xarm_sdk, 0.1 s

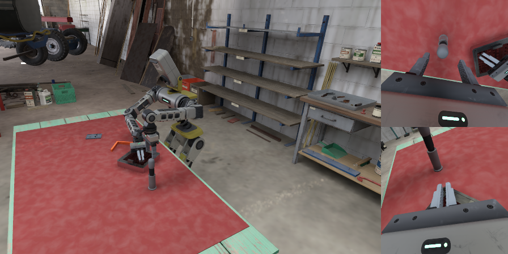R 461 267 81, 31 86 -40, 94 -34 0, 8. L 494 451 225, 0 0 -100, -10 -100 0, 70. Base. Camera 1048 1488 894, -57 -72 -40, -79 61 3
right.set_servo_cartesian([461.4, 267.1, 81.2, -180.0, -66.1, 70.3])
right.set_gripper_position(64)
left.set_servo_cartesian([493.7, 451.1, 225.0, 179.9, 0.1, -5.7])
left.set_gripper_position(542)
base.move(0.0, 0.0, 0.0)

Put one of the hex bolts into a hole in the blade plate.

right.set_servo_cartesian([465.6, 280.4, 75.2, -180.1, -66.2, 70.3])
right.set_gripper_position(0)
left.set_servo_cartesian([493.5, 451.1, 225.3, 179.9, 0.1, -5.7])
